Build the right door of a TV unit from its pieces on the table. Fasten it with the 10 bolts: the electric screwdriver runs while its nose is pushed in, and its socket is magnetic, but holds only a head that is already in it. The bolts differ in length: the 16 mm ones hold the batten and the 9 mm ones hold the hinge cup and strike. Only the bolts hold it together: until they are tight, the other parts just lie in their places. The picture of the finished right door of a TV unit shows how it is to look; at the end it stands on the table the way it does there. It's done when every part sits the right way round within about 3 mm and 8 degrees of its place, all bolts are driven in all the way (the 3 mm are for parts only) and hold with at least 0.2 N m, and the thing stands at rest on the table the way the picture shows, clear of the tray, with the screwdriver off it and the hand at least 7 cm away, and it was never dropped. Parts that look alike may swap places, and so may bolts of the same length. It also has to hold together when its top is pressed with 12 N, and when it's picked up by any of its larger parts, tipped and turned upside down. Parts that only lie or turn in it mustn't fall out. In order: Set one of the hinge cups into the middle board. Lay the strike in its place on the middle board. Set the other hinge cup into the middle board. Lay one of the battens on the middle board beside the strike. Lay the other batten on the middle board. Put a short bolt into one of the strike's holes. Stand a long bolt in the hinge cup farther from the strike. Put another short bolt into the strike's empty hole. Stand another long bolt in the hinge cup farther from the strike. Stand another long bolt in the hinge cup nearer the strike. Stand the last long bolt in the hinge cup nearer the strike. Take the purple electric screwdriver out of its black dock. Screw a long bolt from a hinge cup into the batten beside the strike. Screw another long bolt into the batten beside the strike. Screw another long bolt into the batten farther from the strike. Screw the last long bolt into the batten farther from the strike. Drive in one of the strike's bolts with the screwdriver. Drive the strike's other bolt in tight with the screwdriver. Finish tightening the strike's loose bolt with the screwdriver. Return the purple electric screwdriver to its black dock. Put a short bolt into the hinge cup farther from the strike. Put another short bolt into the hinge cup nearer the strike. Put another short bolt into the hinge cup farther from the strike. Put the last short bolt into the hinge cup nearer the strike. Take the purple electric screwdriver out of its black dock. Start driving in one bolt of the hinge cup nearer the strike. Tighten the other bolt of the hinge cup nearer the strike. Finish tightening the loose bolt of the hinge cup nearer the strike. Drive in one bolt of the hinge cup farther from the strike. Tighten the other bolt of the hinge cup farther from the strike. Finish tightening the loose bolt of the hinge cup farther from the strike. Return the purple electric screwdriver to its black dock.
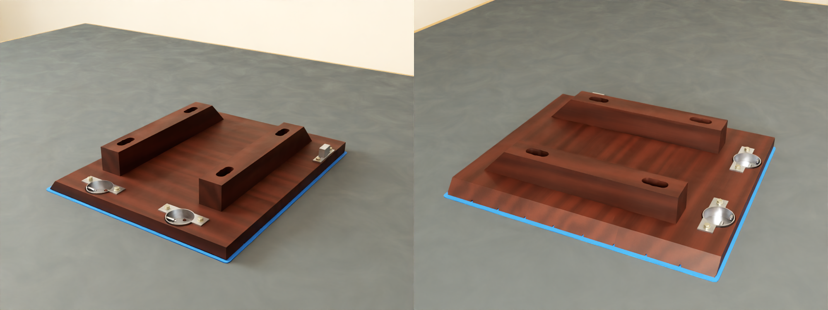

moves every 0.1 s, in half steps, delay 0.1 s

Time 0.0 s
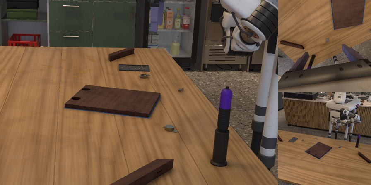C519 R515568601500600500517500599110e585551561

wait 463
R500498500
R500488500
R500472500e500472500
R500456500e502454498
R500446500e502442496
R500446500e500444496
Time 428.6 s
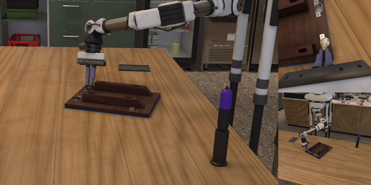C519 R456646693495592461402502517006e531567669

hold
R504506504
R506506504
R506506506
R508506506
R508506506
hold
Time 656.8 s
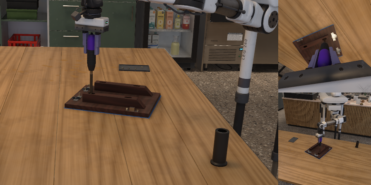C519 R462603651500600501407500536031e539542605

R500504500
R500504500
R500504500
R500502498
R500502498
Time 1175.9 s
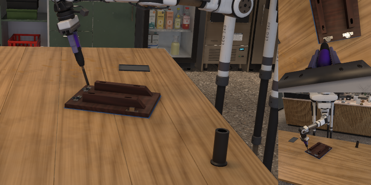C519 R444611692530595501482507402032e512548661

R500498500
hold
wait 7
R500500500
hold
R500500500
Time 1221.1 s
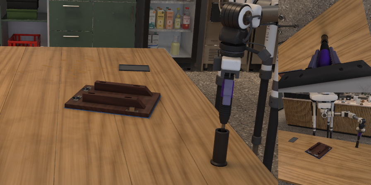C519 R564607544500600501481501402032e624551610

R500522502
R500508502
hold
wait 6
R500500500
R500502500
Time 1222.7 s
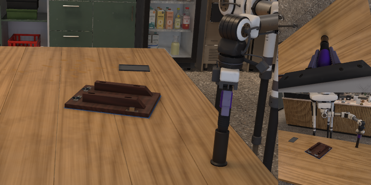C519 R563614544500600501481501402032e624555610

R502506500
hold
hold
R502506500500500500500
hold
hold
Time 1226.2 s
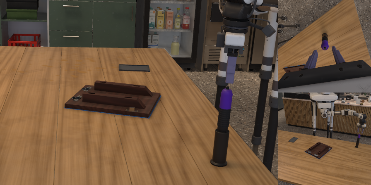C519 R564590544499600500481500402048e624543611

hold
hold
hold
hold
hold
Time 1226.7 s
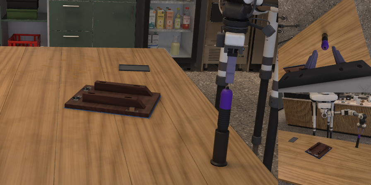C519 R564590544499600500481500402048e624543611

hold
hold
hold
hold
hold
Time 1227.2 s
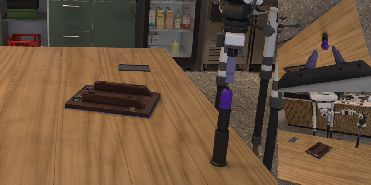C519 R564590544499600500481500402048e624543611

done
